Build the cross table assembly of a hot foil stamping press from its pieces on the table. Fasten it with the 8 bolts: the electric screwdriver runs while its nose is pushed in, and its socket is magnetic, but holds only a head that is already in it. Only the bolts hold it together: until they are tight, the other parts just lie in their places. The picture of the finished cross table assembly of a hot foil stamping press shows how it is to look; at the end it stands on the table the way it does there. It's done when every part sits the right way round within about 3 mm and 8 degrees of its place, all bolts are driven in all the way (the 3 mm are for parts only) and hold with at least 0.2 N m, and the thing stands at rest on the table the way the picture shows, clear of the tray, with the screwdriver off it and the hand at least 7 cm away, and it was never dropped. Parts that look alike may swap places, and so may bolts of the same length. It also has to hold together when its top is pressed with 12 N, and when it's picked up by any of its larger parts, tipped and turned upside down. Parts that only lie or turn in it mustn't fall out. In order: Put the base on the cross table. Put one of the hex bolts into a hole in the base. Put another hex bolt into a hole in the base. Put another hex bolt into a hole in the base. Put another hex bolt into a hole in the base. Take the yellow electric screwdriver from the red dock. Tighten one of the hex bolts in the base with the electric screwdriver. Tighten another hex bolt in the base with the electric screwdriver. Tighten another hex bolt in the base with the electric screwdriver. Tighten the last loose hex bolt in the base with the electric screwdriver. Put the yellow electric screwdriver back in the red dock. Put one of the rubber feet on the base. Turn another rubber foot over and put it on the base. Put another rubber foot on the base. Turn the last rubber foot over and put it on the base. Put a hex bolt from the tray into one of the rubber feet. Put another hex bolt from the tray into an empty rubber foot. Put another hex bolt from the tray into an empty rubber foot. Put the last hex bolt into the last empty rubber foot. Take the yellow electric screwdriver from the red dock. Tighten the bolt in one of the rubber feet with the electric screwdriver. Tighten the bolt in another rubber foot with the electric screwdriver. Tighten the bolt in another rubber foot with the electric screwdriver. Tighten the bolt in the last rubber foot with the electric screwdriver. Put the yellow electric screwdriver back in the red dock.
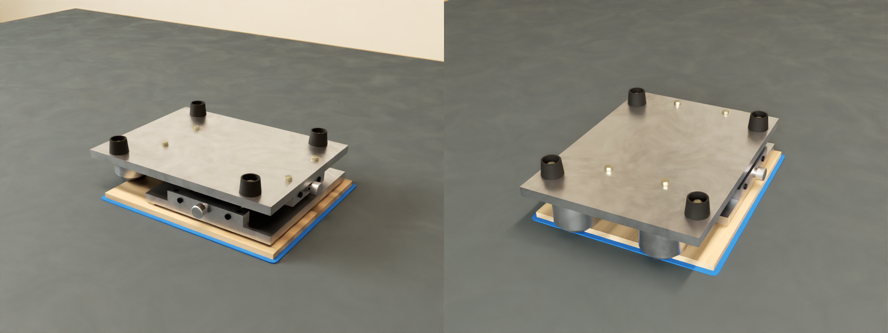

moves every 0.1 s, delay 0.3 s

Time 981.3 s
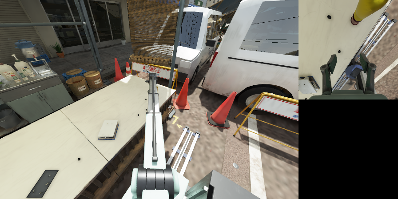C539 R514671485500600501600500490066e514616460 E446539

R505505510
hold
R500501502
hold
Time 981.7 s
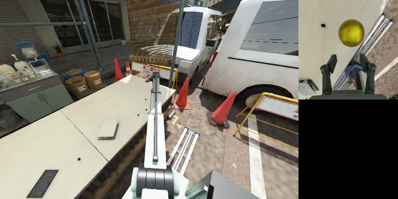C538 R516668492500600499599500489066e516613468 E446539

hold
hold
hold
hold
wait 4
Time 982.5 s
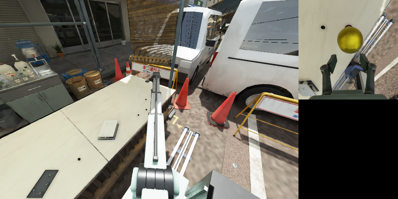C539 R519674493500600499599500489066e518619468 E446539

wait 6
R501500502
R502500506
R503501512
R504502518
R504503523
R505503525
R505503525
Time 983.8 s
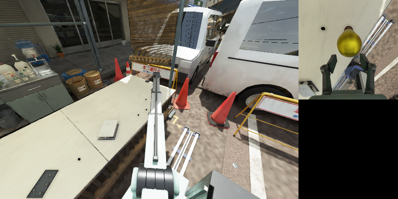C539 R520674497500600499599500489066e519619471 E446539

R506503523
R504502520
R503502516
R501501511
